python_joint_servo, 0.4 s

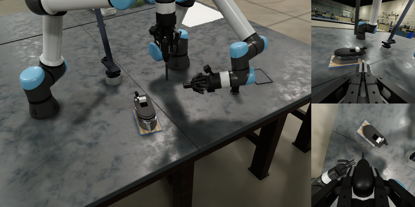R joints 43 20 63 83 90 108, 433 114 367, 0 -1 -100, -91 -42 1, 35. L joints -13 27 103 54 49 19, 461 214 149, -57 -80 -19, -82 55 16, 2. Camera 1306 -400 865, -70 36 -62, 49 87 -5
right.servo_j([0.754, 0.357, 1.094, 1.445, 1.572, 1.887])
right.gripper.move(0.035)
left.servo_j([-0.227, 0.472, 1.791, 0.950, 0.864, 0.332])
left.gripper.move(0.002)

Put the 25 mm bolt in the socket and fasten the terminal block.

right.servo_j([0.754, 0.351, 1.187, 1.531, 1.571, 1.887])
right.gripper.move(0.000)
left.servo_j([-0.118, 0.592, 1.800, 0.923, 0.730, 0.080])
left.gripper.move(0.000)
